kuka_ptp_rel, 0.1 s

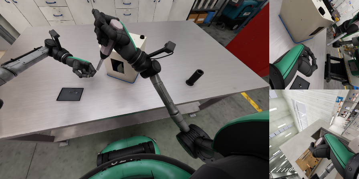R joints 19 11 -21 123 123 -30 2, 425 29 341, -29 84 46, 91 10 39, 0, tips 34 60 105, 20 36 72, 5 36 72, -9 33 70, -22 30 68. L joints 83 30 -81 49 138 -103 -10, 485 127 89, -94 -23 -25, -31 87 37, 0, tips 18 -41 105, 19 -54 107, 7 -44 63, -10 -43 56, -22 -42 51. Torso joints 173. Base. Camera 169 -18 440, 51 -15 -85, -21 -98 5

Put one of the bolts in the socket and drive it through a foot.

R: PTP_REL {A1 -0.03, A2 -0.97, A3 -0.59, A4 -1.13, A5 0.08, A6 -0.40, A7 -1.33}
L: PTP_REL {A1 -0.74, A2 0.05, A3 0.39, A4 0.42, A5 1.08, A6 0.44, A7 1.71}
